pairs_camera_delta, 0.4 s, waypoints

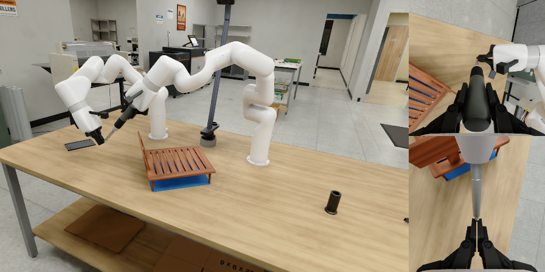R -474 14 1125, 45 85 27, -17 37 -91, 2. L -315 -104 1047, -67 64 38, -70 -71 -2, 31. Camera 646, 5 -92 -38

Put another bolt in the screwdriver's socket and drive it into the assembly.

R: position x=+4 y=-4 z=-2 rotation rx=+0.0 ry=+0.2 rz=+0.0 grip=-2 | L: position x=+0 y=-1 z=+0 rotation rx=-0.1 ry=+0.2 rz=+0.1 grip=-31
